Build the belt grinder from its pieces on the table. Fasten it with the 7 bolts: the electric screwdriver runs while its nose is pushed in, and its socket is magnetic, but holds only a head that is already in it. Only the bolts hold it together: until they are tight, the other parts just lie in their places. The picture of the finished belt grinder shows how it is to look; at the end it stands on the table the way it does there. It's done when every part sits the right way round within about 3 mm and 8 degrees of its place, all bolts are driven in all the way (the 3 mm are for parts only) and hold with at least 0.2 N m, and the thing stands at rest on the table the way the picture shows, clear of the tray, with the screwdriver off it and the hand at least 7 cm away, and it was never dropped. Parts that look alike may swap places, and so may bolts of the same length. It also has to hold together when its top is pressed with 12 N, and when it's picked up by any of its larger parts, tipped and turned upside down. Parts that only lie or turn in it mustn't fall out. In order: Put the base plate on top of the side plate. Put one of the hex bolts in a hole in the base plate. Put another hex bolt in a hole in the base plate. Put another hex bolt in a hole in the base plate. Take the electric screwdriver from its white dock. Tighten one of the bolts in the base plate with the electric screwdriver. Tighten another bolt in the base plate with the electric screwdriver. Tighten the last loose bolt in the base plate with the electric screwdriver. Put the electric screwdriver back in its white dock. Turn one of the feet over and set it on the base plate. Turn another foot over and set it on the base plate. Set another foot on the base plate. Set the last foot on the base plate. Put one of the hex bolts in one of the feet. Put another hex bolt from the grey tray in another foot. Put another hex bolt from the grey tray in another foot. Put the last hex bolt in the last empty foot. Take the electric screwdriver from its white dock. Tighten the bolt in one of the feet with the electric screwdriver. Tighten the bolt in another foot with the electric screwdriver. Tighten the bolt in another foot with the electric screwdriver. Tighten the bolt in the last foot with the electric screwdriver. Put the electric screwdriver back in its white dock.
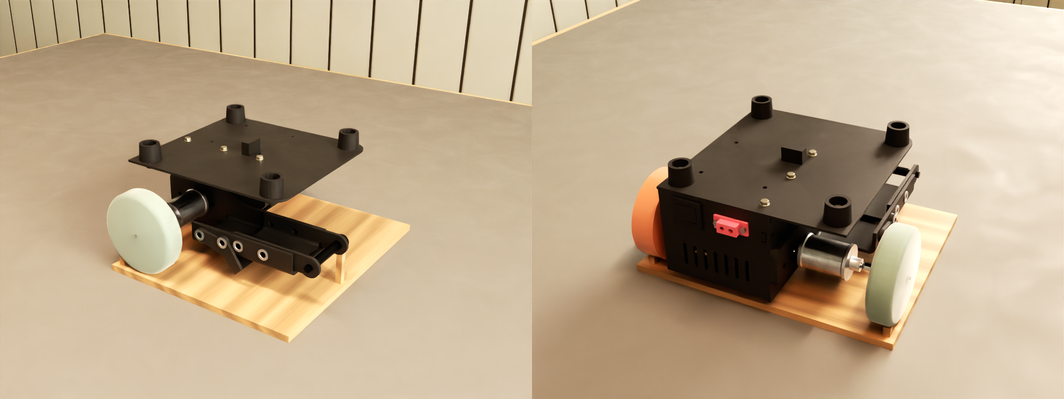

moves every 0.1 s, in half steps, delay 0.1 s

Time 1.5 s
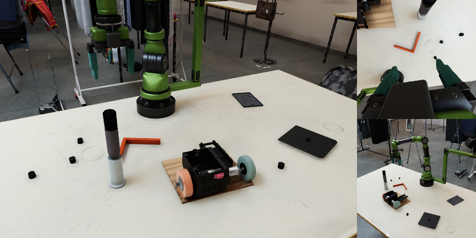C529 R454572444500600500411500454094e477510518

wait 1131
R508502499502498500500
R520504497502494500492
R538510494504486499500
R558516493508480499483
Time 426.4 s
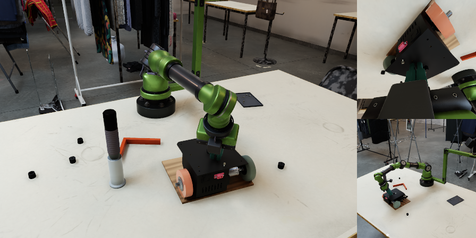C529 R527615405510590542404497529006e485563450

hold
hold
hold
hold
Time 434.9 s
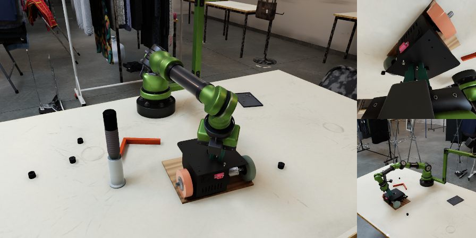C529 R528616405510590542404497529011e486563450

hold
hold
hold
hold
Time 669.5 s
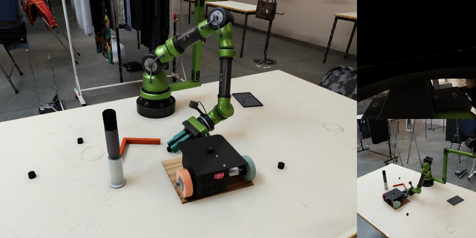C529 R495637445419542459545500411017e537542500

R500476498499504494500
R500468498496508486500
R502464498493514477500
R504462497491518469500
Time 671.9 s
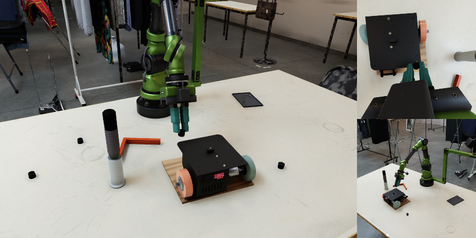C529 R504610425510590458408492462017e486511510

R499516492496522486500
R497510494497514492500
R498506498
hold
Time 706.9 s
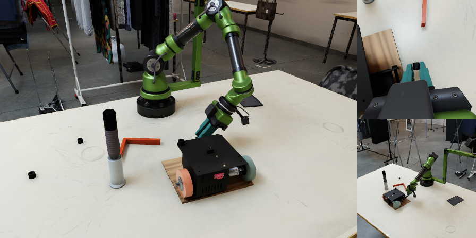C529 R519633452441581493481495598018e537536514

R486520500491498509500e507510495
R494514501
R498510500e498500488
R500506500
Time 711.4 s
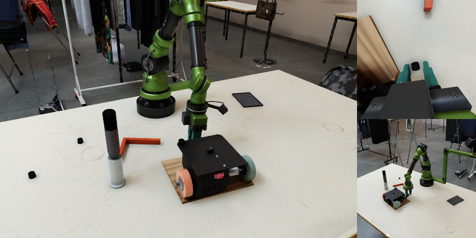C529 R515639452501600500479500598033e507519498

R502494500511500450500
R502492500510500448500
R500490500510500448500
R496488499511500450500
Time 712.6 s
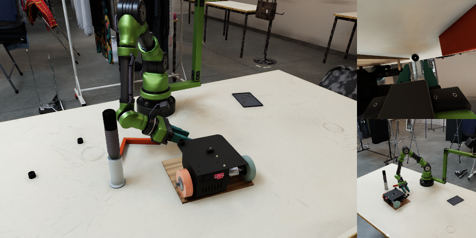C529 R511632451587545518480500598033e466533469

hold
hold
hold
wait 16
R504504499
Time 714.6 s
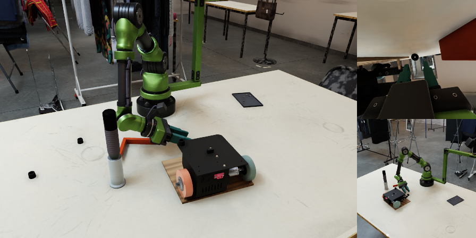C529 R511632451589542518480500598033e464535468

R508512501500498500500
R510520501
R512522500
R512518500
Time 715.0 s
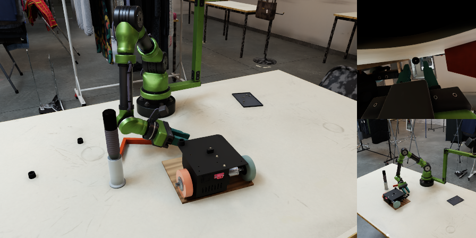C529 R512635451589542519479500598033e464537466

R508512501
R502506502
hold
hold
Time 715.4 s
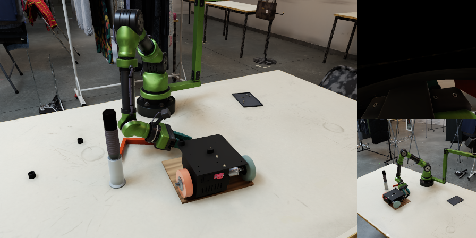C529 R514638451589542519479500598033e465539464

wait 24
R500500500500500500467
hold
hold
hold
hold
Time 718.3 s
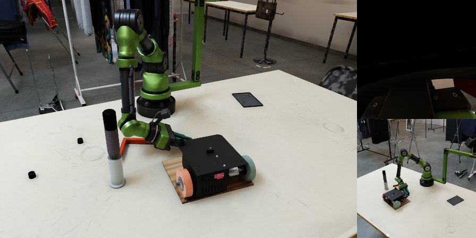C529 R514637451589542519479500598017e464539464

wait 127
R500496500
R500492500
R502486502498498502500
R505480503495494505500
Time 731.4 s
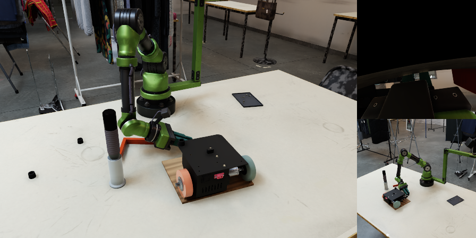C529 R514637451589542519479500598017e465538465

R507476503489488508500
R509476505482482513500
R511480506474476518500
R511486506471472521500
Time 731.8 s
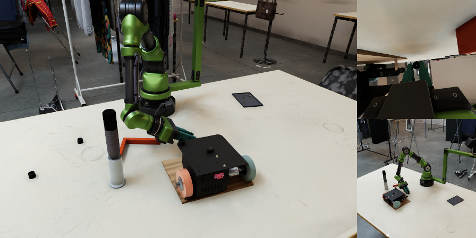C529 R515632452584549522471507595017e469532470

R509490505467468523500
R508492503465466523500
R508492501467466521500
R506492501467466521500
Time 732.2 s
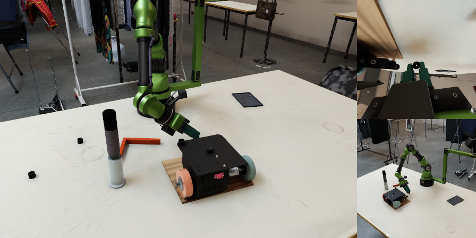C529 R517629453568569526447522582017e477523479

R506492501468464519500
R508490503468464519500
R510488502468464519500
R511486504470464517500
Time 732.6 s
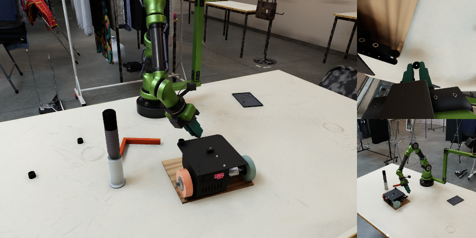C529 R519628453552582524426529561017e482518488

R510486502470462515500
R510484501470462515500
R510484501470464513500
R512484498467464511500
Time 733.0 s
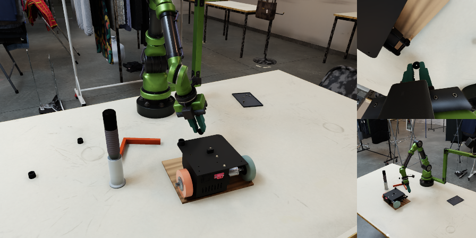C529 R521624454534593514408529526017e485514497

R513482490465464511500
R513480482463466512500
R514480474461466510500
R517480465461466510500
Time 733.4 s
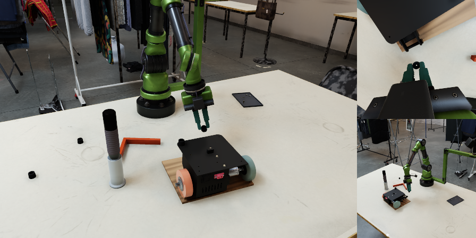C529 R524620452524597496403523493017e485512506

R522480456461468508500
R527480448460470506500
R525480450464472505500
R522482456470476504500
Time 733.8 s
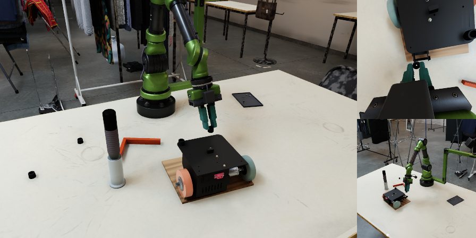C529 R528616444521595476407513467017e486511509

R519486465478482503500
R513490476484488502500
R506494487490492499500
hold
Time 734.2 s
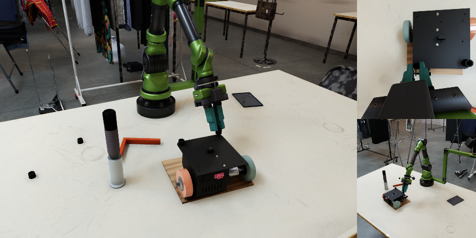C529 R533613435524588460414500449017e487511508

R500500500500500500500
hold
hold
hold
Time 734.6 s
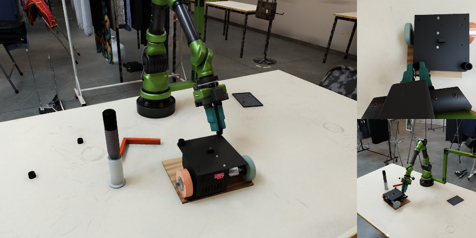C529 R533612434525588459414500448017e487511508

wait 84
R500502500
R500506498
R500510498
R500510498
R500510500
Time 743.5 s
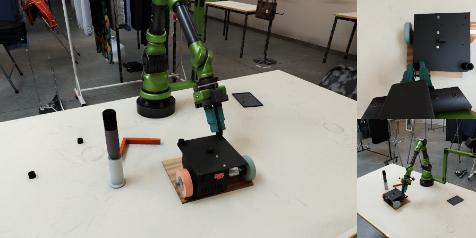C529 R533614434525588459414500448017e487512507

hold
R500504500
hold
R500500500
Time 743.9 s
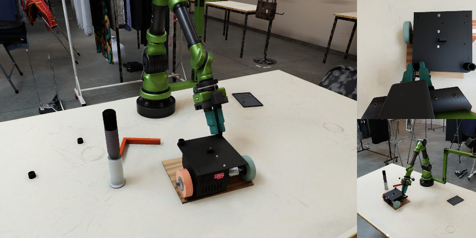C529 R533615434525588459414500448017e488512506

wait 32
R500502500
hold
hold
hold
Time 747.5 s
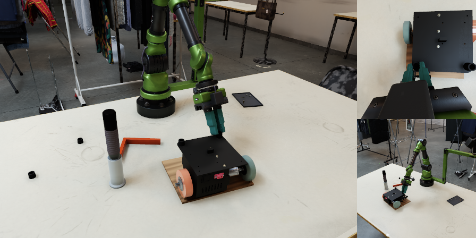C529 R533615434525588459414500448017e488512506

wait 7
R500500500500500500515
R500500500500500500513
hold
hold
hold
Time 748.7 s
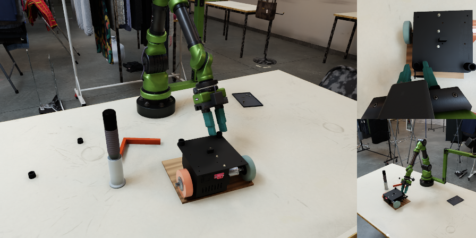C529 R533615434525588459414500448030e488512506

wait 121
R500496500
R502490500
R500482500
R498478500
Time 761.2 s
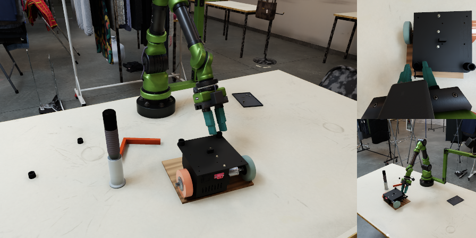C529 R533615434525588459414500448030e488512506

R488474502502502502500
R474474504504506501500
R454482505505510503500
R434494506509514505504
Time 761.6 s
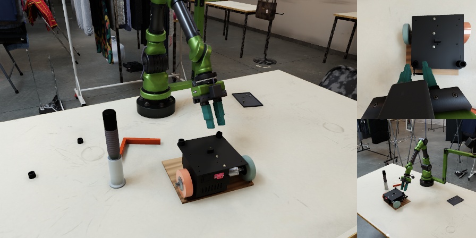C529 R530609434523588459413500450030e485511511

R418504506511518506500
R406512508513522506500
R401518513515522506500
R399520515517522504500
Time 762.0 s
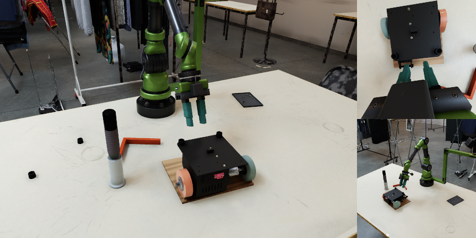C529 R516609436516591463408500460034e482510515

R401522515517524504500
R401524515515522504500
R401526515515522504503
R401528517515522504500
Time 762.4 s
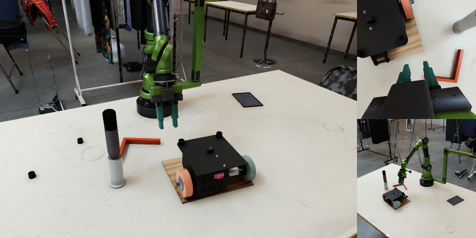C529 R491614439507596473402501478034e480510515

R399528517514522502500
R397530517514522502500
R398528519512520502496
R400528523512520502500
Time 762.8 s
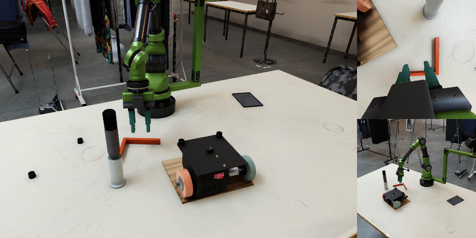C529 R469620443503599484400502495037e478511509

R402524523510520501500
R404520520510520501506
R406522520510520501500
R406524522508520501500
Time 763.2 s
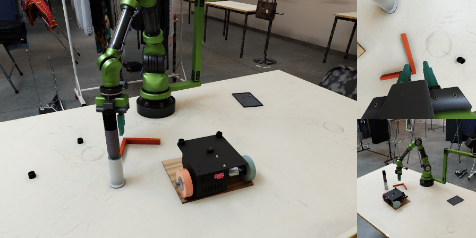C529 R447626448501600492401502510033e473513501

R407524526506518501500
R409522528506518501500
R419518526506516501500
R434514522506514501500
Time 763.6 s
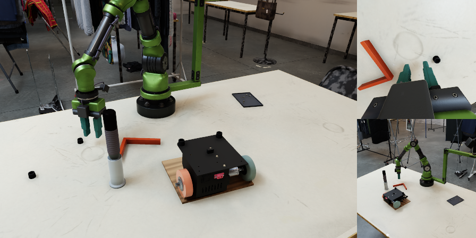C529 R429630453500600497403501523033e465517492

R454510515504510499500
R471506510
R486502504500502502500
hold
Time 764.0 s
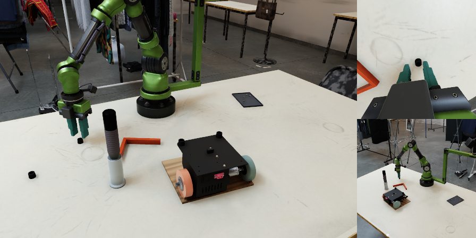C529 R416633457501600500405500532033e460520489

R500500500500500500500
hold
hold
hold
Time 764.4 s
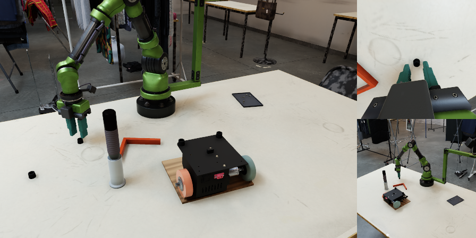C529 R415633457500600500405500532033e460520489

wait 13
R500502500
R500510500
R502518500
R502524500
R500528500
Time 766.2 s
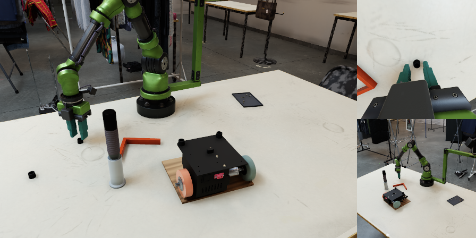C529 R416635457500600501405500532033e459521487

R500524500
R500514500e500506488
hold
hold
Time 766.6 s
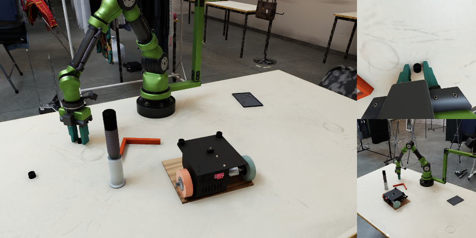C529 R416640457500600500405500532033e457523485

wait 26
R500500500500500500467
hold
hold
hold
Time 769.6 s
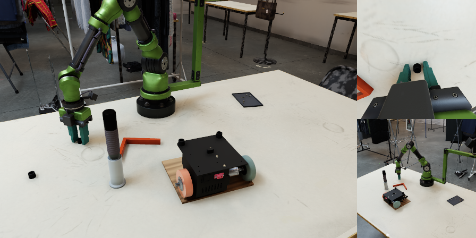C529 R416640457500600500405500532030e458523484

hold
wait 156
R500498500
R500494500
R504488497
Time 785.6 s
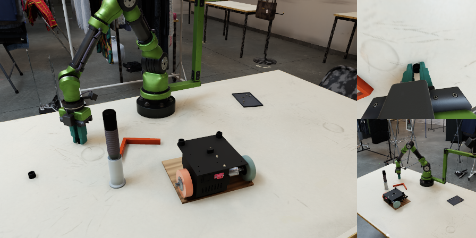C529 R416640457500600500405500532018e458523484

R511480492500498500500
R520474487502496498500
R537468476504492497500
R550466468504488497500
